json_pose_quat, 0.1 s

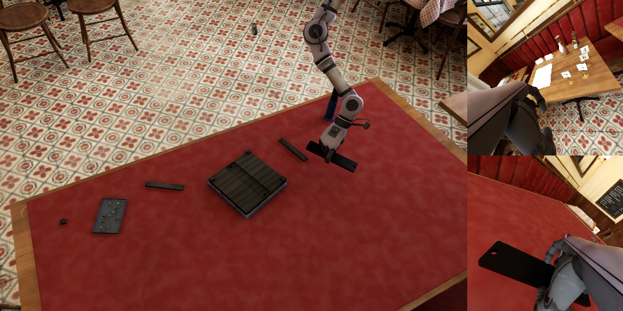R 251 -719 84, 0 -1 -100, -12 -99 1, 25, tips 15 20 109, 23 75 110, 5 44 63, -12 43 56, -28 40 50. L 439 289 273, -1 0 -100, -100 1 0, 17, tips 15 -24 108, 23 -69 109, 5 -44 74, -11 -40 66, -27 -38 59. Base. Camera 455 -1699 1205, -36 53 -77, 83 56 0
{"right": {"position": [0.251, -0.719, 0.084], "rotation": [0.005, 0.998, -0.062, -0.001], "gripper": 0.025, "thumb": [0.015, 0.020, 0.109], "index": [0.023, 0.075, 0.110], "middle": [0.005, 0.044, 0.063], "ring": [-0.012, 0.043, 0.056], "little": [-0.028, 0.040, 0.050]}, "left": {"position": [0.439, 0.289, 0.273], "rotation": [0.003, 0.704, -0.710, -0.001], "gripper": 0.017, "thumb": [0.015, -0.024, 0.108], "index": [0.023, -0.069, 0.109], "middle": [0.005, -0.044, 0.074], "ring": [-0.011, -0.040, 0.066], "little": [-0.027, -0.038, 0.059]}, "base": [0.000, 0.000, 0.000]}

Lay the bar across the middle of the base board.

{"right": {"position": [0.252, -0.720, 0.086], "rotation": [0.005, 0.998, -0.062, 0.000], "gripper": 0.010, "thumb": [0.019, 0.042, 0.101], "index": [0.022, 0.053, 0.100], "middle": [0.005, 0.045, 0.063]}, "left": {"position": [0.440, 0.288, 0.273]}, "base": [0.000, -0.002, -0.003]}
